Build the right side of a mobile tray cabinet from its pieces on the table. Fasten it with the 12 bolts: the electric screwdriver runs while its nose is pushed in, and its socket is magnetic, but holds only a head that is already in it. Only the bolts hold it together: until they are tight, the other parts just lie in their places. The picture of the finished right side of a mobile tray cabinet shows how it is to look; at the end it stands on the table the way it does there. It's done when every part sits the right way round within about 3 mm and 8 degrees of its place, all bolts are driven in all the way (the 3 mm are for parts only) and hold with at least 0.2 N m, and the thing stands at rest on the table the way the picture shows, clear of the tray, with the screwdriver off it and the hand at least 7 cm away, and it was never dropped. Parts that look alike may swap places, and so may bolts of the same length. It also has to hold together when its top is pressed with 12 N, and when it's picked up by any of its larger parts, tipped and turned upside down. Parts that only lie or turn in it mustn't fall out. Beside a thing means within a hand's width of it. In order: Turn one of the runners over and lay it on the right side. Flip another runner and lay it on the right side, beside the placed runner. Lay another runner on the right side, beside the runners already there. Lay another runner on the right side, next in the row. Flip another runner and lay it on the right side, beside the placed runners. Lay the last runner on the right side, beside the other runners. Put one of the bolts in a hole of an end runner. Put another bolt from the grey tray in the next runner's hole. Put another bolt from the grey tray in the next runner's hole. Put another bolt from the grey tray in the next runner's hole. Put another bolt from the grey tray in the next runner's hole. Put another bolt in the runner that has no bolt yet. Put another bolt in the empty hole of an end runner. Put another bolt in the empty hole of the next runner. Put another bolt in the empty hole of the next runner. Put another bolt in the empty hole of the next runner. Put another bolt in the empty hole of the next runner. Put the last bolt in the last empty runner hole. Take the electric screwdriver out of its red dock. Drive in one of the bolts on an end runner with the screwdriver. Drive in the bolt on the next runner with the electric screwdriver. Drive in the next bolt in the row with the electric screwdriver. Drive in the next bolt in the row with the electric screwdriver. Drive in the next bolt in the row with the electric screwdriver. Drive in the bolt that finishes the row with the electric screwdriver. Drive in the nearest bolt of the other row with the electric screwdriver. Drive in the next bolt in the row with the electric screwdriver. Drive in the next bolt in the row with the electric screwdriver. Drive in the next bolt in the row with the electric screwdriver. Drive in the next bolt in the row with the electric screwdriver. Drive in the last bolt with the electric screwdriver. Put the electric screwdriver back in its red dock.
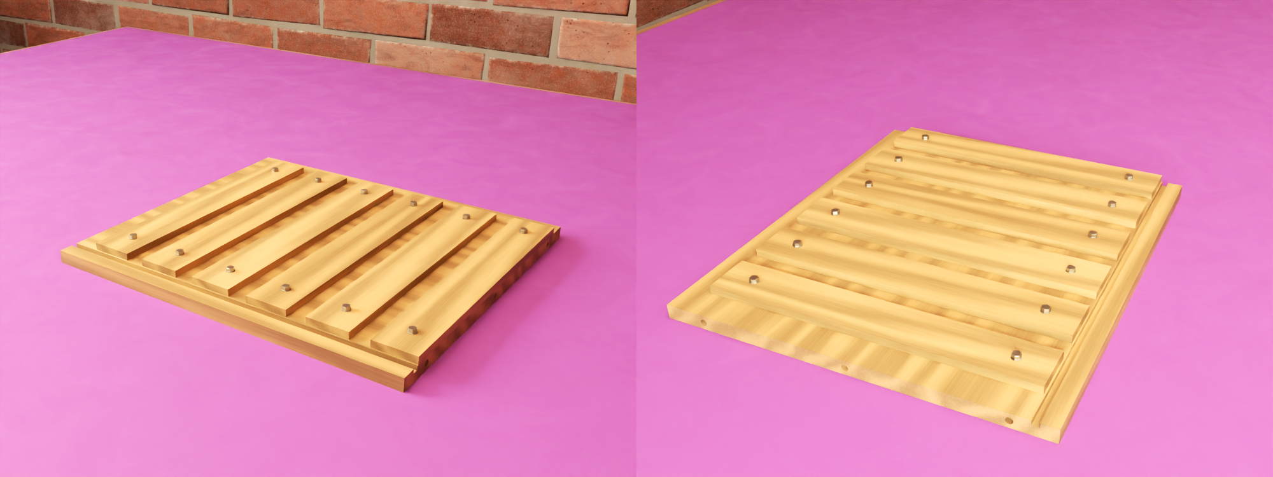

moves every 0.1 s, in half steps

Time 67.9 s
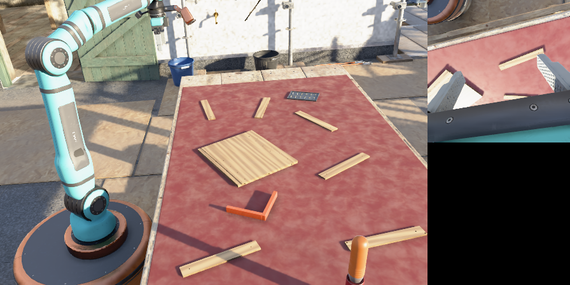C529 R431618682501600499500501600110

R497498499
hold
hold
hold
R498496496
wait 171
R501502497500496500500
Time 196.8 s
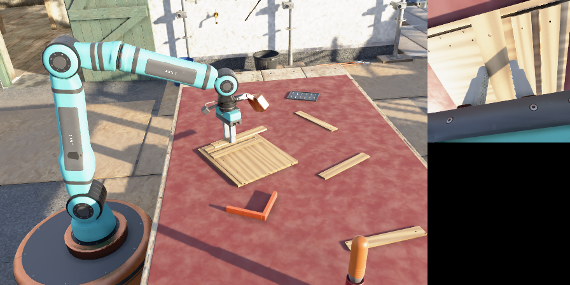C529 R499684579500600499452501588033

R502516504
R505536506500498500500
R511554508
R513568509
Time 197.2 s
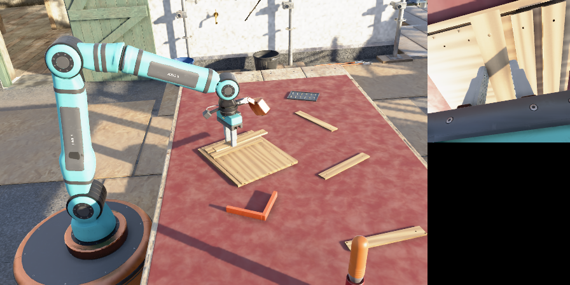C529 R500690580500600499451501587033

R515574508
R512562507
R509546505
R504526503
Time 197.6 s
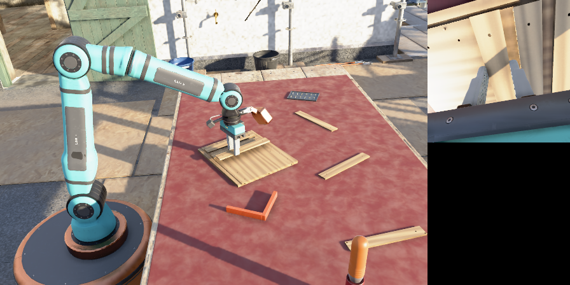C529 R502700581500600499451501587033

R501514502
hold
hold
hold
hold
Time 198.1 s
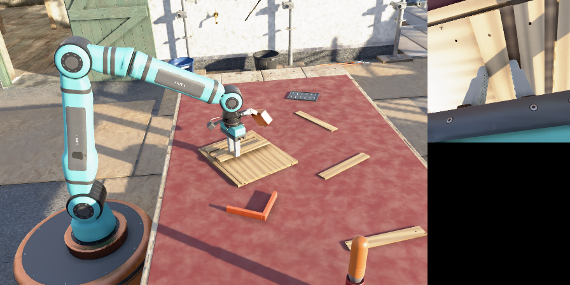C529 R502701581500600499451501587033

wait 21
R499500498500498500500
R499502498
R498506501
R498508501
R496510502
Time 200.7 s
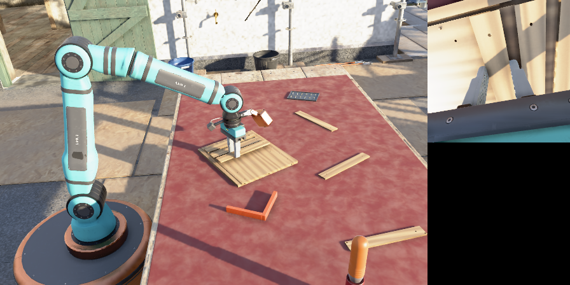C529 R502702581500600499450501587033

R496510502
R496508500
hold
R497502499
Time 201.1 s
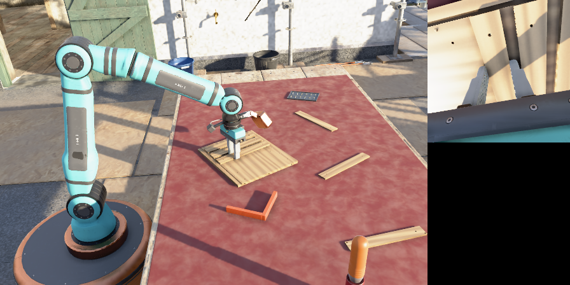C529 R502704581500600499450501587033

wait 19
R497500499500500500504
hold
R498500501500500500514
R498500501500500500507
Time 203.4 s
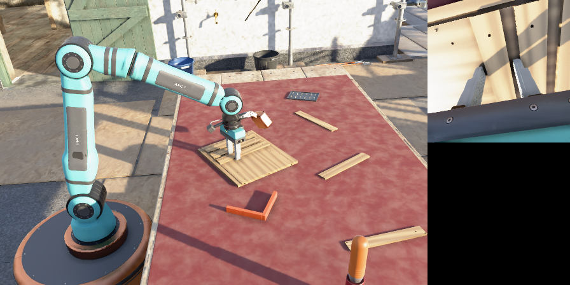C529 R502704581500600499450501587047

R500498500
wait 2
R497496499
R497492499
R494476501
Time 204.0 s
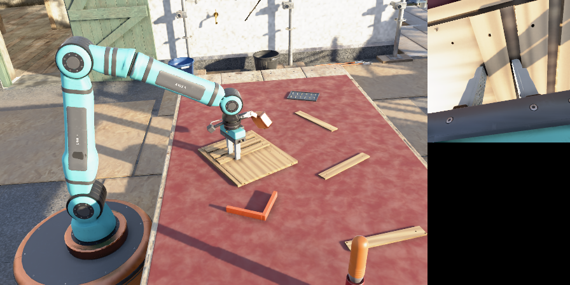C529 R502704581500600499450501587040

R491454500
R487426497
R483406493
R483408488
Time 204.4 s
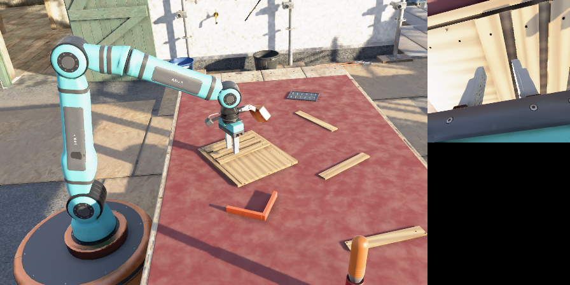C529 R500695581500600499450501587040

R484424486
R488450488
R494470492
hold
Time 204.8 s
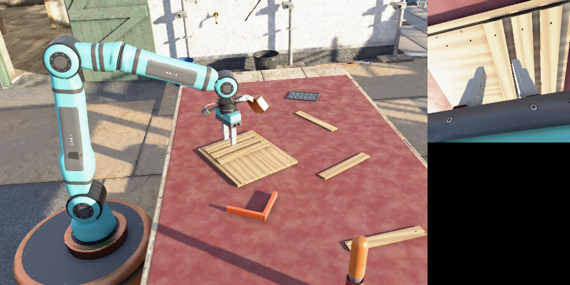C529 R498686579500600499450501587040

hold
hold
R497496499
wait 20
R498498501
R501510502
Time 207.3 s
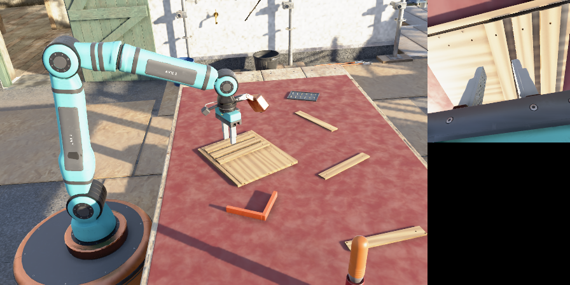C529 R498685579500600499450501587040

R504524504
R510552506
R512576507
R512580507
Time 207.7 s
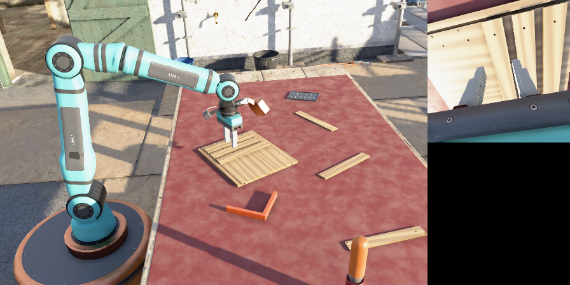C529 R499689580500600499450501587040

R511568508
R505542506
R503524505
hold
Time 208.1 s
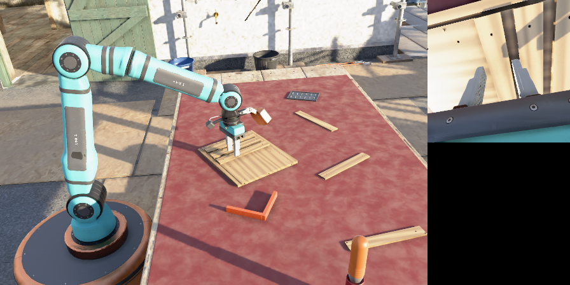C529 R501700581500600499450501587040

hold
hold
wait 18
R498500501
R498504501
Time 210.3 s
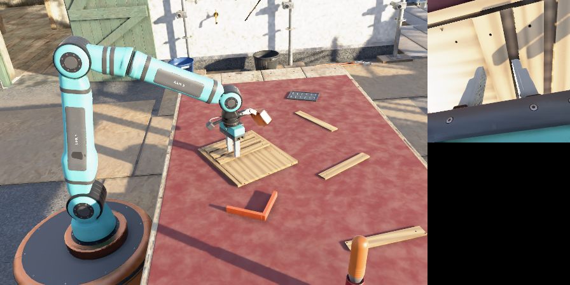C529 R501701581500600499450501587040

R498506501
R500508500
R500508500
R500508500
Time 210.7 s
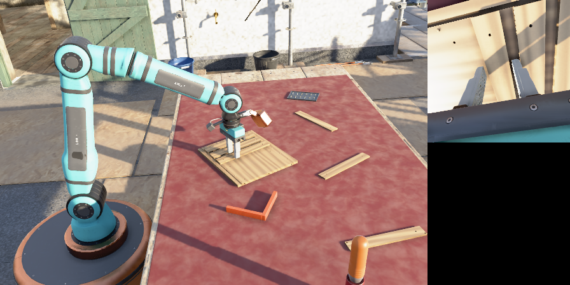C529 R501702581500600499450501587040

R498506501
R498504501
hold
hold
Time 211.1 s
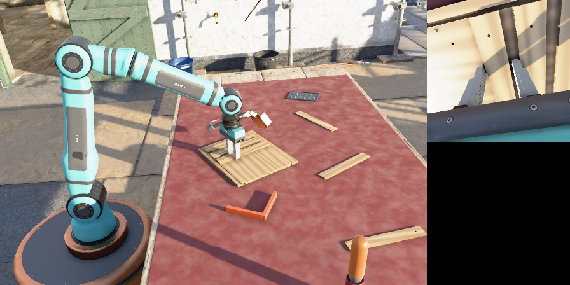C529 R501704582500600499450501587040

hold
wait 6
R497498499500502500497
R497498499500502500507
R497498499500500500494
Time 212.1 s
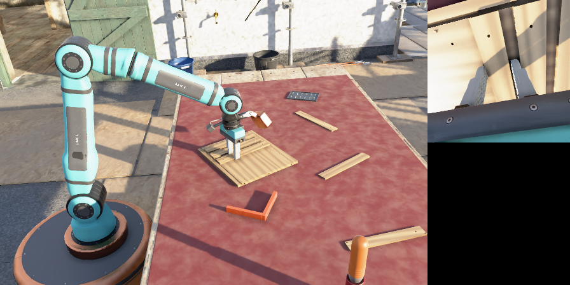C529 R501704582500600499451501587037

hold
R500498500500500500490
hold
R500498500499500498490
